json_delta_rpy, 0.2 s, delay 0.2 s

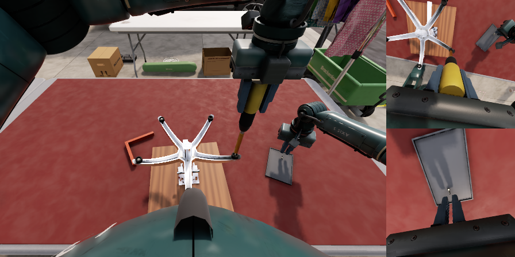R 510 -377 41, 0 0 -100, 41 91 0, 9. L 377 -120 385, -1 1 -100, -1 -100 -1, 34. Base. Head 0 47. Camera 109 0 604, 68 0 -73, 0 -100 0

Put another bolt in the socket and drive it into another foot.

{"left": {"position": {"x": 0.2, "y": -1.0, "z": -1.5}, "grip": 0.00}}
